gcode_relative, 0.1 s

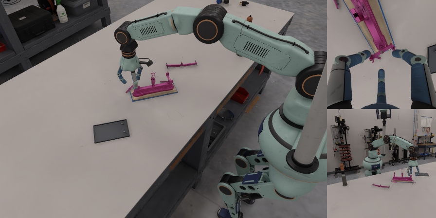R 644 166 83, 0 0 -100, 3 100 0, 58, tips 0 -37 147, 32 18 147, -32 18 147. Base. Camera -13 787 836, 42 -55 -73, -80 -60 -1

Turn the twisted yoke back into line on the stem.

G91 G1 X0.0 Y0.0 Z0.0 A0.0 B0.0 C0.5 S58.6
